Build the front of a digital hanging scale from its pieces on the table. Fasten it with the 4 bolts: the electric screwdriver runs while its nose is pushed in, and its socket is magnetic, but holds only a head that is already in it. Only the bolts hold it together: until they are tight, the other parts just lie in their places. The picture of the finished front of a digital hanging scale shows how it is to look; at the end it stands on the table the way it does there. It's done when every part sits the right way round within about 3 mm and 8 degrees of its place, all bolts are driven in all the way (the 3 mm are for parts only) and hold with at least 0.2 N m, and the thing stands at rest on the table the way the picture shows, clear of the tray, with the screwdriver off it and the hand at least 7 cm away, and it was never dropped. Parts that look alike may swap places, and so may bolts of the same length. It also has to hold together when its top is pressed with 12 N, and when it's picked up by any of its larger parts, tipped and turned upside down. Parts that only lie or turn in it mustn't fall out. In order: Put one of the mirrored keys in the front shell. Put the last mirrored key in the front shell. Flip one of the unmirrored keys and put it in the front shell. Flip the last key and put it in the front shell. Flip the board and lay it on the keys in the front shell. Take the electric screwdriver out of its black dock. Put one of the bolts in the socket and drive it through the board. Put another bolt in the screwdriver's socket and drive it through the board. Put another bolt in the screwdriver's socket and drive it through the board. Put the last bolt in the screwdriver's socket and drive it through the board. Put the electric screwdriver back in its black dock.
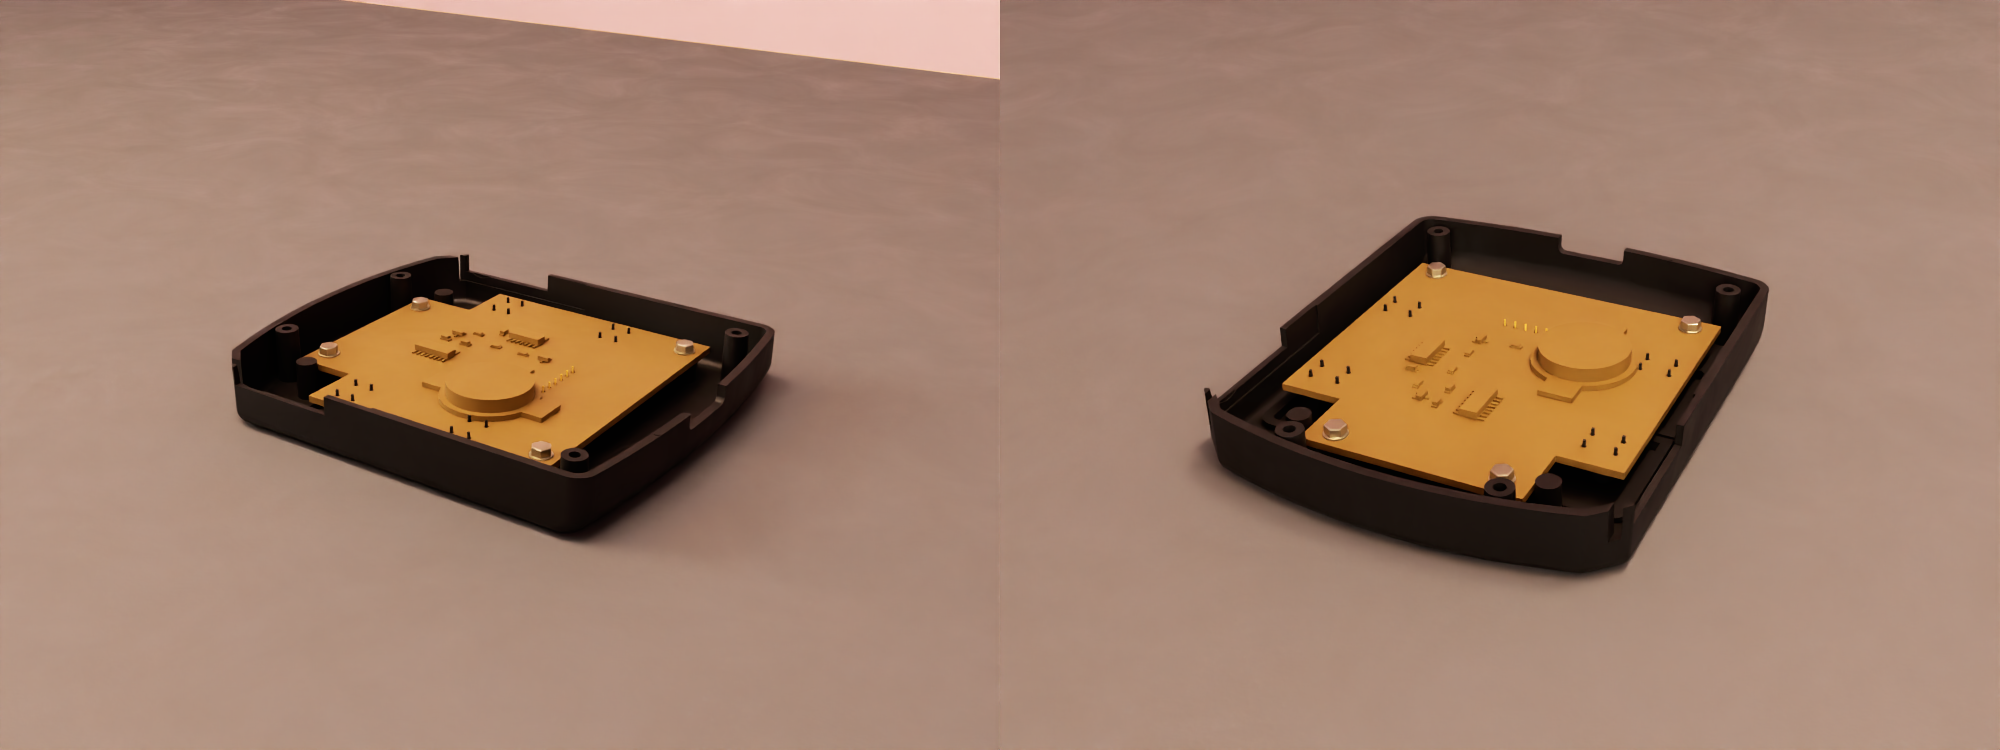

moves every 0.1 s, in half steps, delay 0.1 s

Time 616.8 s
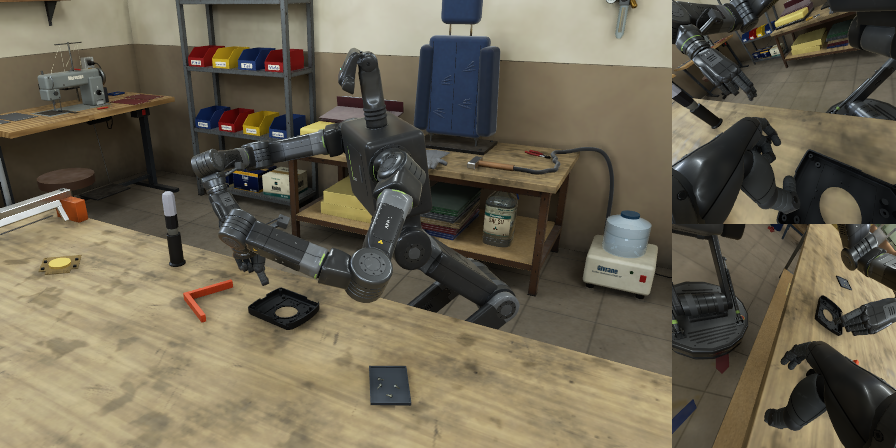C522 R420661628488598515569519430071t515505624i524591625m506590625r490541566l478539559e434624706 L451663565524597504524498403031t516485608i516421608m506457574r490460566l479461560e514641523

R423494573494552496500 L495472488497470510500
R421494575494554498500 L491470487497466510500
R421498575492554497500e514496563 L489470485497464510500
R418496581492554497500 L489468483495462512500
R420494581492554499500 L489468481493462512500
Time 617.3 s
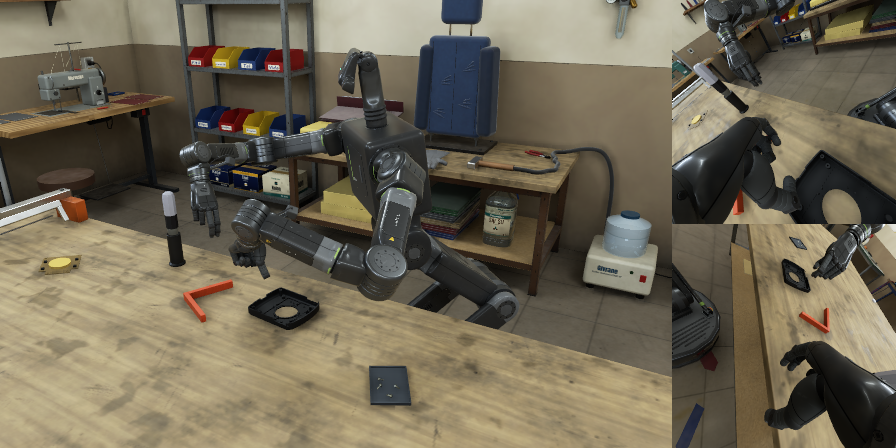C522 R403660644496599513537514408068t515505624i523588625m506589625r490541566l478539559e437624722 L449657562516598507546499411031t516485608i516421608m506457574r490460566l479461560e521638520

R422496579492554499500 L489470481491462509500
R422500579492554501500 L489472481491462507500
R420504581492554501500 L489472483491464507500
R422506581494554502500 L491474487491468507500
R426506579494552502500e514494531 L493474487492470505500
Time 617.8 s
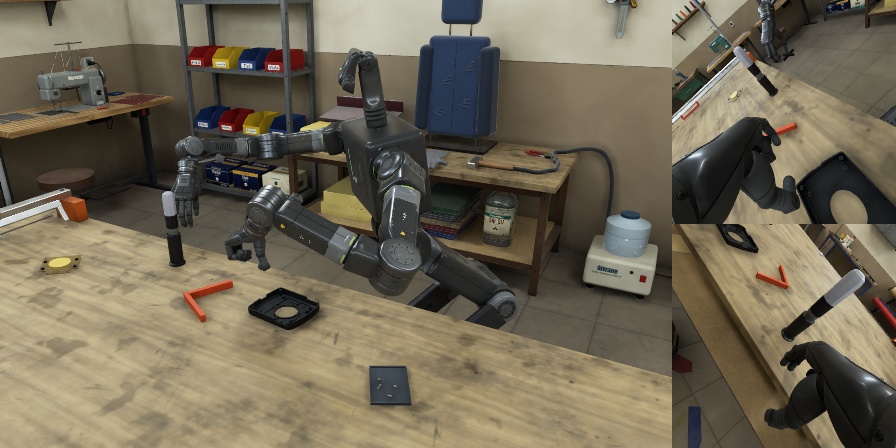C522 R384660663502600507492507401068t515505624i523588625m506589625r490541566l478539559e441624734 L446651557506600504572499430031t516485608i516421608m506457574r490460566l479461560e528634517

R433508572494548504500 L495478490494474506500
R442508560494542504500 L497480492496480504500
R459510541496532504500 L498486494496486504500
R472506528498520502500 L498490496496490502500
R485502513500510502500
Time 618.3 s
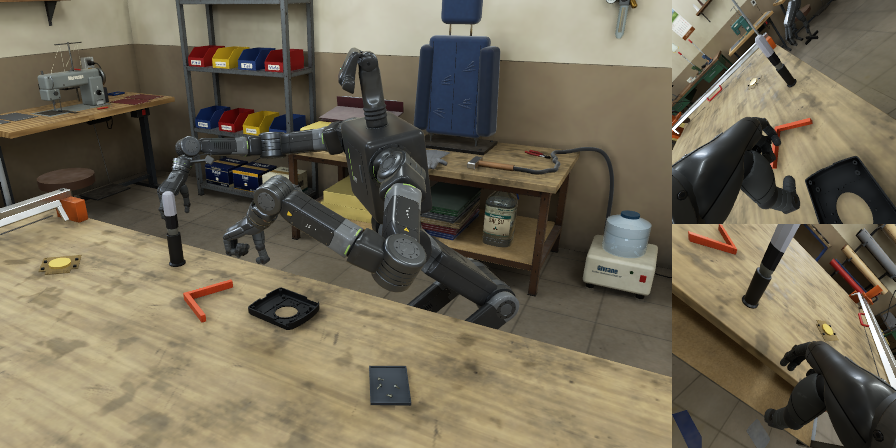C522 R368663679502600501456502410068t515505624i523588625m506589625r490541566l478539559e443624739 L444646554502600500584498446031t516485608i516421608m506457574r490460566l479461560e530631515

hold
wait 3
R502498502
hold
hold
hold
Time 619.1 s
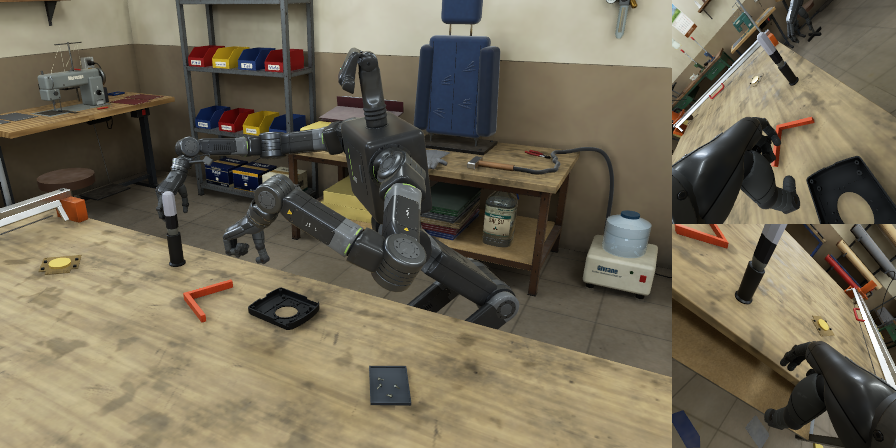C522 R366663681502600501452501412068t515505624i523588625m506589625r490541566l478539559e444624739 L444646553502600499585498448031t516485608i516421608m506457574r490460566l479461560e530630515

B501498502
B506491510
B514480523
B523469536
L493498508 B530460546
B536453554
